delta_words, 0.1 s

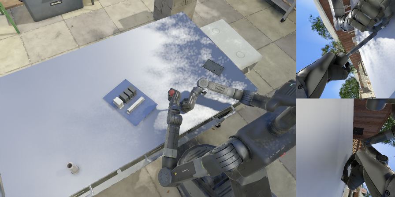R 269 1240 645, -81 58 -9, 11 0 -99, 0, tips 18 39 106, 19 51 108, 7 45 63, -10 43 56, -22 42 50. L 171 1096 687, -54 29 79, -76 22 -61, 0, tips 35 -63 103, 20 -36 71, 5 -34 70, -9 -30 65, -21 -29 64. Base. Camera 1244, 4 87 50, 100 -4 0

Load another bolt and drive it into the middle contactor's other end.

R down 2 tipaway 0 open 1t501503499i501497498m500500500r500500500l501499501 L right 4 down 7 tipaway 0t499497499i502493485m499490486r499489490l499488483 B500500500
